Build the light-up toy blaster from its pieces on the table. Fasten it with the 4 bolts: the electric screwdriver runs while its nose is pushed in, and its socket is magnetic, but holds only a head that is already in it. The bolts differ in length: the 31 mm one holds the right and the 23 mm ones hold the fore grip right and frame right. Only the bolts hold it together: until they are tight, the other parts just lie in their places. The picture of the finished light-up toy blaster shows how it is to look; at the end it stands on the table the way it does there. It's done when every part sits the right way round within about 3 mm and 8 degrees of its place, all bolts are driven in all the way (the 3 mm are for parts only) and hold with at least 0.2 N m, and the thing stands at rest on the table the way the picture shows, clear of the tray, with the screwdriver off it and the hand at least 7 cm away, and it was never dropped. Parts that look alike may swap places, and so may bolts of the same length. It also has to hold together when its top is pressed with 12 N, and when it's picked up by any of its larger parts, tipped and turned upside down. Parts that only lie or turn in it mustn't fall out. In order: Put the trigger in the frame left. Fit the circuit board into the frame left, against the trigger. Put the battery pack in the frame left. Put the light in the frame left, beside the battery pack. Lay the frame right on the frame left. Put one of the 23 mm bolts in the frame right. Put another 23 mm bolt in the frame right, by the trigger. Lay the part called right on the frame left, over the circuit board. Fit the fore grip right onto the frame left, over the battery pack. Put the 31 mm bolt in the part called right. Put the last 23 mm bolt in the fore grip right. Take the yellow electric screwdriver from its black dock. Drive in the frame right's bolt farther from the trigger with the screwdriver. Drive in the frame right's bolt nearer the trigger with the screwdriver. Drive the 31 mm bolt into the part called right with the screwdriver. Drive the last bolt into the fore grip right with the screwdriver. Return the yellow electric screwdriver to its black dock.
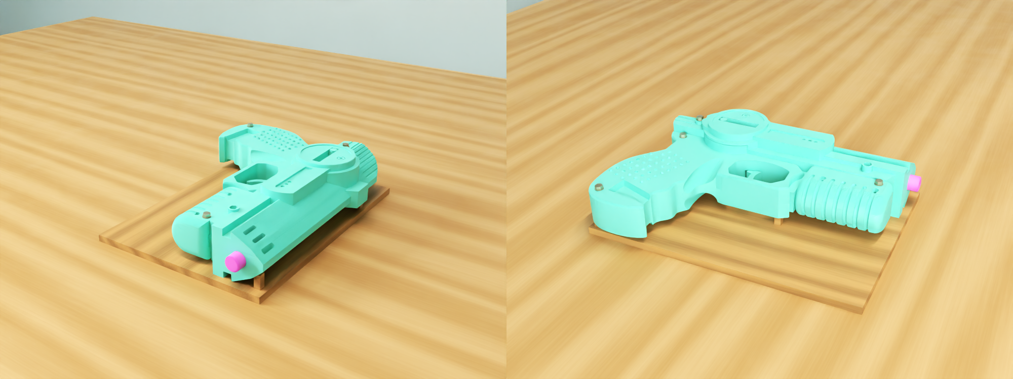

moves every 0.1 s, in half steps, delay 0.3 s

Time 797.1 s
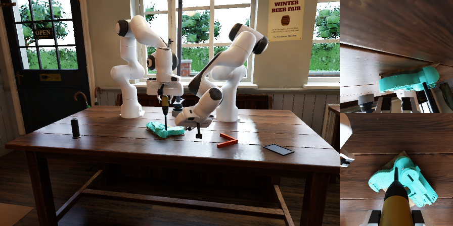C515 R492569567500600500402500522036e440462658 L521603552458575551412479458012e607486587

hold
hold
R498510501
R500504503
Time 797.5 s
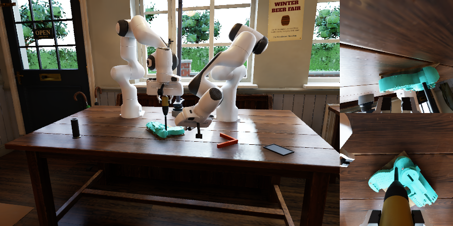C515 R492569567500600500402500522036e440462658 L521603552458575551412479458012e607486587

R500498503
R501490502
R501486502
R501480502
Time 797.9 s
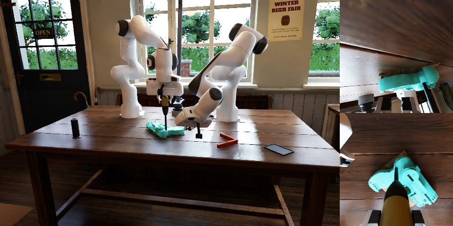C515 R492569567500600500402500522036e440462659 L521603552458575551412479458012e607486587

R501478502 Le510506497
Le522514493
Le528518491
R494492499 L498498504
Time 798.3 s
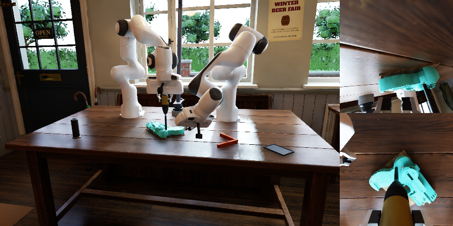C515 R492566567500600500402500522036e439461660 L521603552458575551412479458012e608486587

R489480499 L495494506502498499500
R483470498 L489488516505494496500
R482470499 L484484525509490496500
R482478499 L480478533512488493500
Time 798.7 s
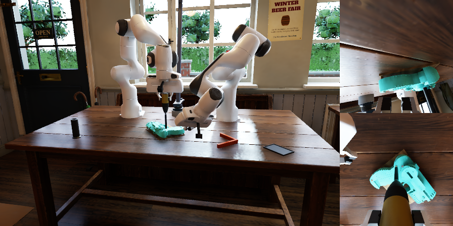C515 R492565567500600500402500522036e439461660 L521603553458575551412479458012e612488586

R486484501 L478474537514488492500
R491490502 L480476533511488494500
L485484524509490496500
L493490513
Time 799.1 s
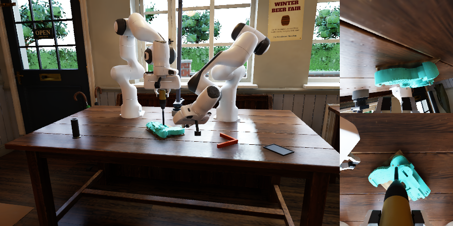C515 R488560567500600500402500522036e437459663 L518600557457574552414485451012e610485588

hold
hold
L500500500
hold
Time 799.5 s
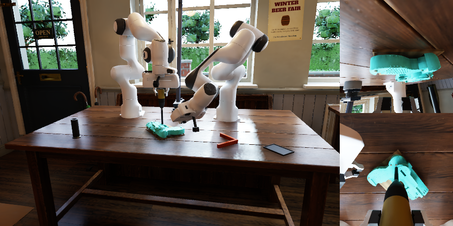C515 R487559567500600500402500522036e436459664 L514596563457572554417492445012e609482590

hold
hold
hold
hold
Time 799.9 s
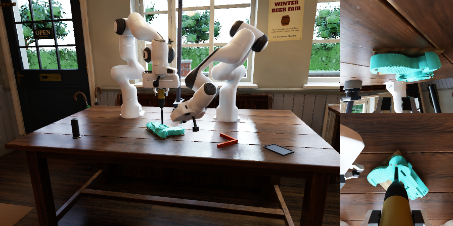C515 R487559567500600500402500522036e436459664 L514596563456572554417491445012e609482590

hold
hold
hold
hold
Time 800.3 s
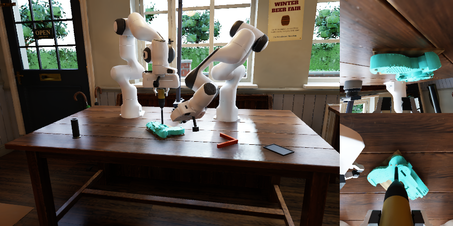C515 R487559567500600500402500522036e436459664 L514596563456572554417491445012e609482590

hold
hold
hold
hold
